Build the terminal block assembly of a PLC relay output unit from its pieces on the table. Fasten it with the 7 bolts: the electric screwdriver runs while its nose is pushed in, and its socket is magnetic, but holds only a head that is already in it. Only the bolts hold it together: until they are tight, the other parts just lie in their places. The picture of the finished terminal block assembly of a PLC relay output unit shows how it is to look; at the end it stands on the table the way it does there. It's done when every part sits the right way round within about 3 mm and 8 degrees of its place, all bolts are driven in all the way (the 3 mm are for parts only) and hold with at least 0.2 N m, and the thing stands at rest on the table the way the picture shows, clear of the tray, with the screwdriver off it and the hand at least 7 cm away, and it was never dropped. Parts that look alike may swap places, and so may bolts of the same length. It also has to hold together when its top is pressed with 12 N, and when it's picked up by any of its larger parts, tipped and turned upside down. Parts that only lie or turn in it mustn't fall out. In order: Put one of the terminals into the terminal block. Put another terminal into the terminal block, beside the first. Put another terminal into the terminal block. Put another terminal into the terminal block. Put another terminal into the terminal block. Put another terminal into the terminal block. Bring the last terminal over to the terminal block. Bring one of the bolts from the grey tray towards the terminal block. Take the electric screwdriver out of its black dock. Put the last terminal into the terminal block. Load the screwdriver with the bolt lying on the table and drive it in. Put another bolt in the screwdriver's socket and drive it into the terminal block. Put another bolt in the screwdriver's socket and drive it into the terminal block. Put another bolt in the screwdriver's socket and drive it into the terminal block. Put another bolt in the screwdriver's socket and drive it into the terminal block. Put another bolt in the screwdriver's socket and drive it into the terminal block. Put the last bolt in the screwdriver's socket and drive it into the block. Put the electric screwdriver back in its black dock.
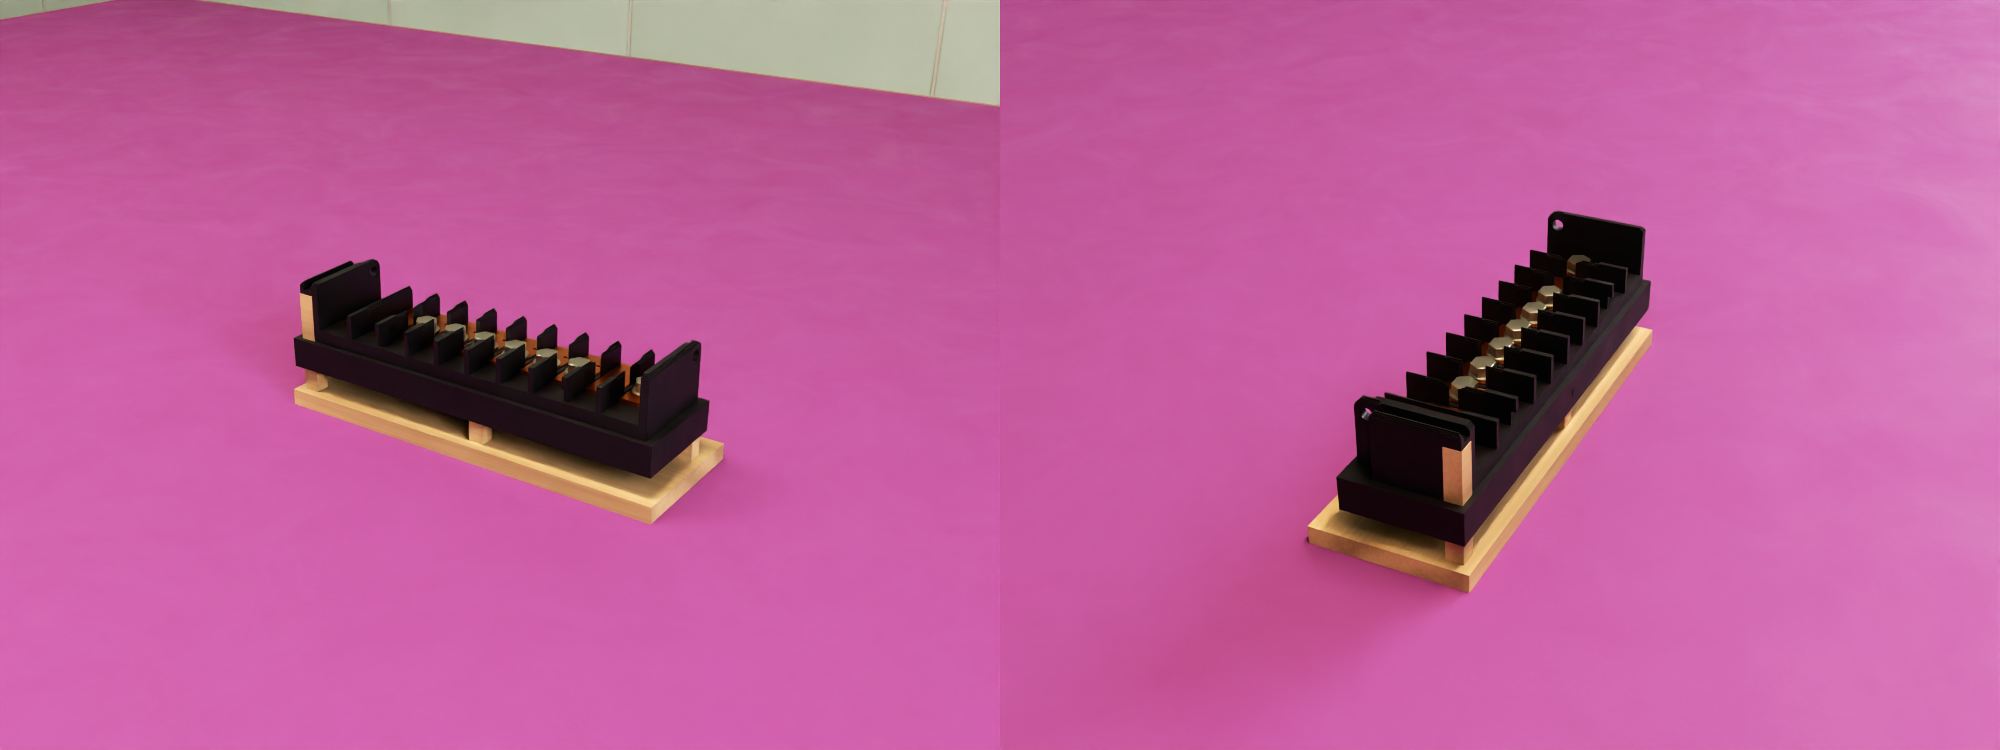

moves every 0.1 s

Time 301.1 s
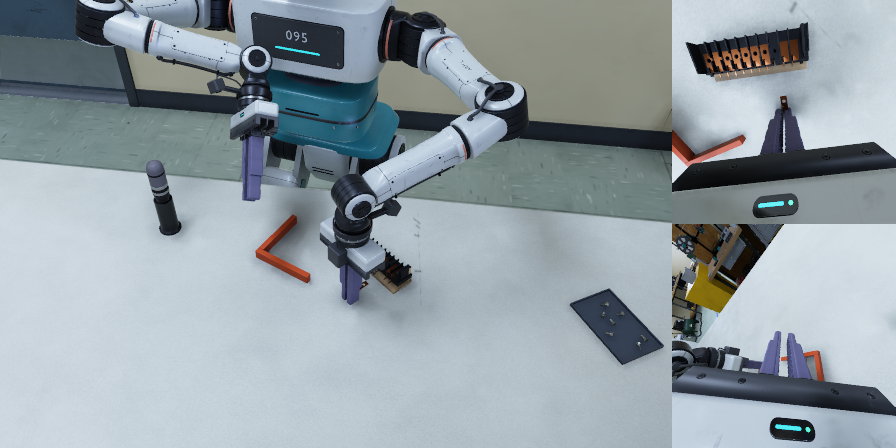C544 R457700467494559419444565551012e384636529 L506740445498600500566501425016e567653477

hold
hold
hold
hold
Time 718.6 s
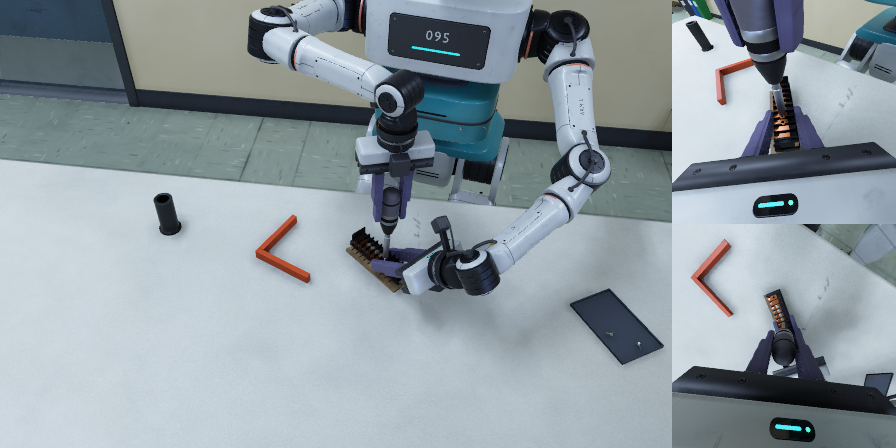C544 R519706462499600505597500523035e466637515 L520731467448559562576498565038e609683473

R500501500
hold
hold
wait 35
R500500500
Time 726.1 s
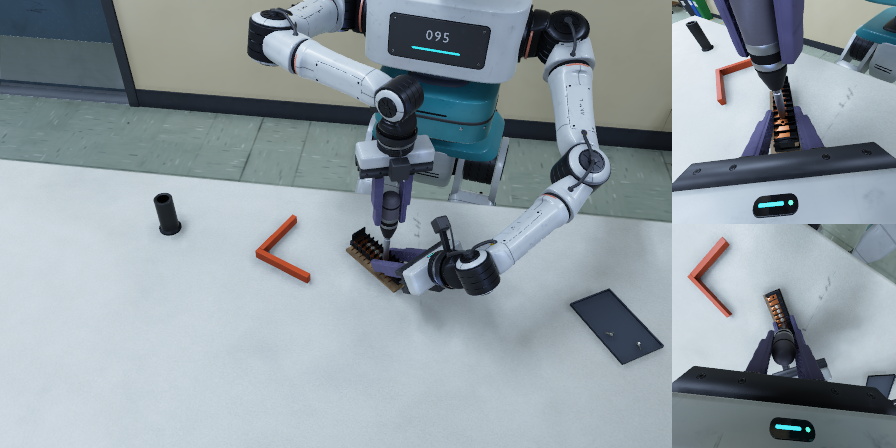C544 R519708462499600505597500523035e466638515 L520731467448559562576498565038e609683473

hold
R500506500
hold
hold
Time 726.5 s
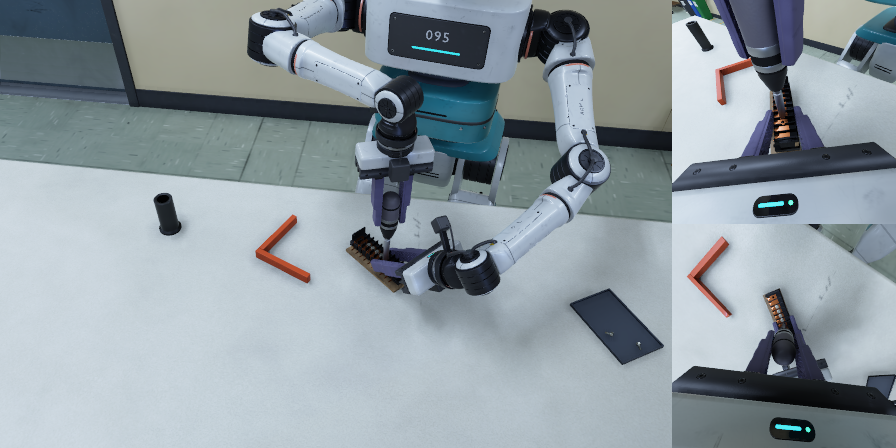C544 R519708462499600505597500523035e466639515 L520731467448559562576498565038e609683473

hold
hold
L501502499499500499500
hold
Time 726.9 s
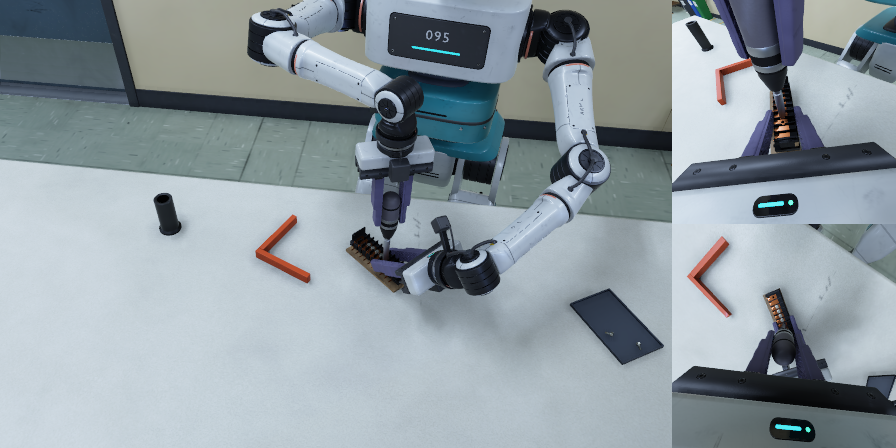C544 R519708462499600505597500523035e466639515 L520731467448559562576498565038e609683473

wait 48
R500503500
R500501500
R500499500
R501497500
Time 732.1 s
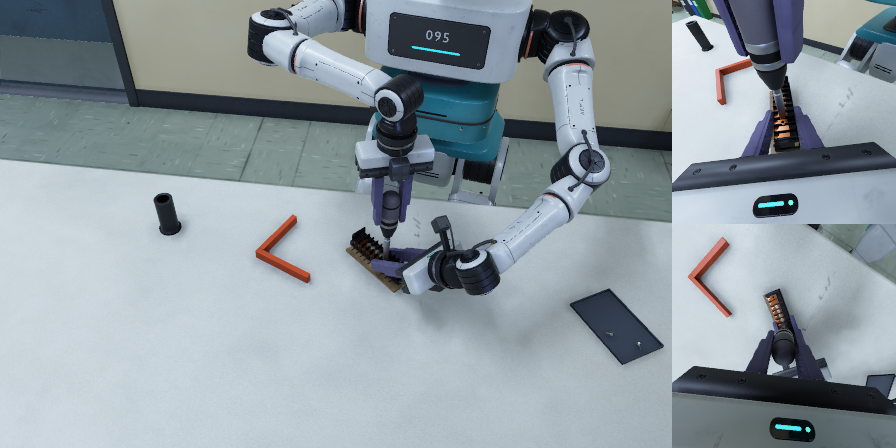C544 R519708462499600505597500523035e466638515 L520731467448559562576498565038e609683473

R501495500
R500492500
R500489500
R500492500
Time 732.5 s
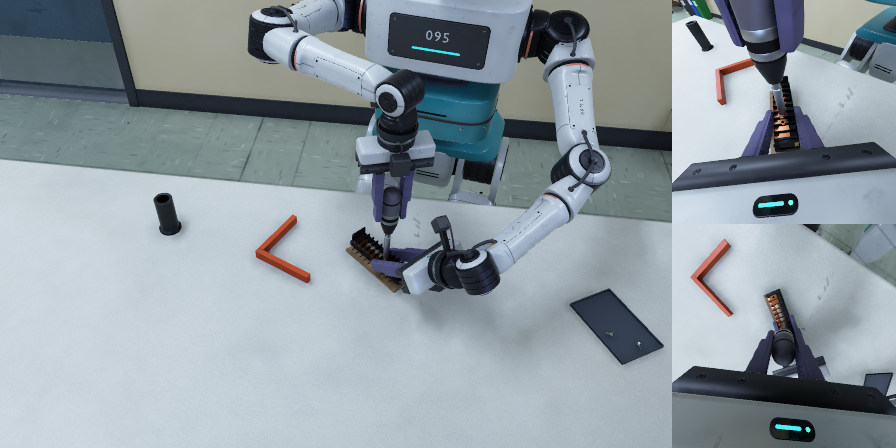C544 R520705462499600505597500523035e466637515 L520731467448559562576498565038e609683473

R500495500
R499496500 L501502499499500500526
hold
R500499500
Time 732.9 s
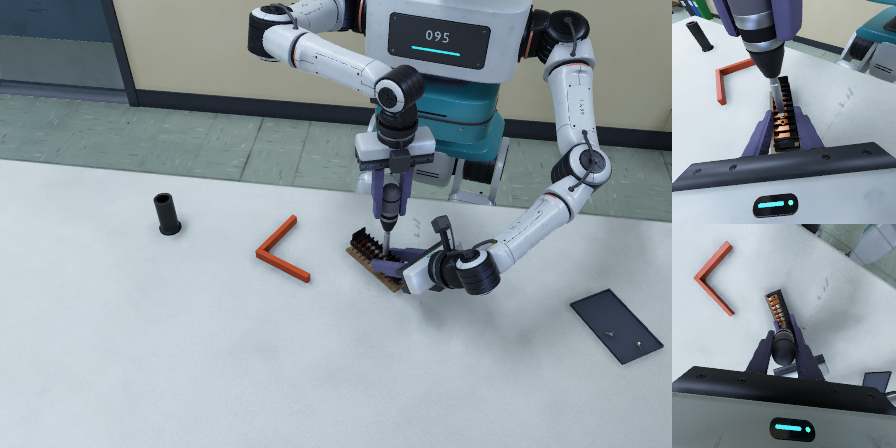C544 R519703462499600505597500523035e466636515 L520731467448559562576498565039e609683473

hold
hold
L499499500
R500499500
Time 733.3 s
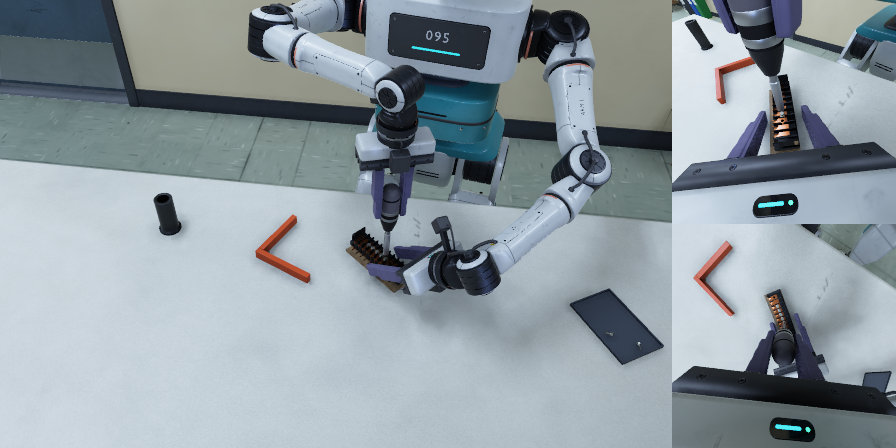C544 R519704462499600505597500523035e466636515 L520732467448560561576498565064e609683473

R501495500 L501496499
R500490500 L504491496
R498482498 L507484493
R494476495 L510478490
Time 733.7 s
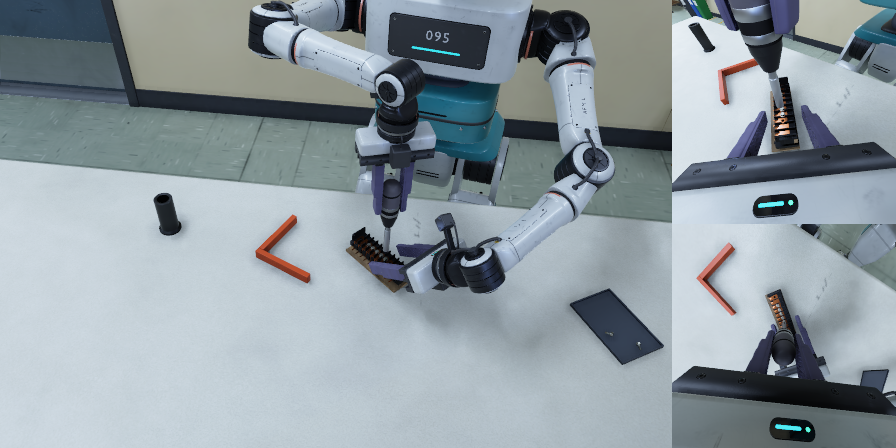C544 R519701462499600505597500523035e467634515 L521729466448560561576498566064e610681472

R489473488 L514474486499500499500
R484473482 L519475484497501499460
R479476476 L527480482495502499460
R477481473500500500500 L535487481492504499460
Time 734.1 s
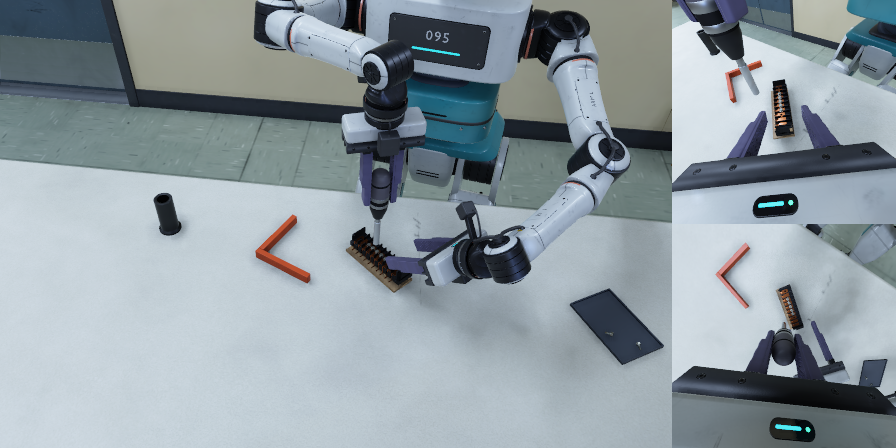C544 R512688454499600505597500523035e470631515 L530717458450563559576500565062e615675470

R480487478 L543496480490505498460
R485492484 L548503481488505497474
R492496491 L549505481487506496500
L548505480487507496500
